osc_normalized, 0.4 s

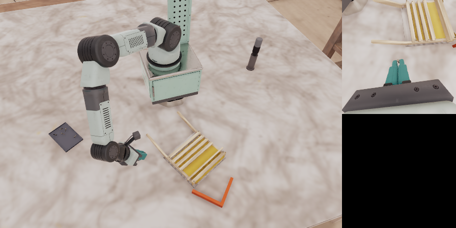R 372 -239 83, -21 55 -80, 87 48 10, 6. Camera 901 -280 1010, -59 19 -78, 30 95 0

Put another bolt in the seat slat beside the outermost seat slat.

[0.308, 0.438, 0.007, 0.263, 0.284, -0.069, 0.88]
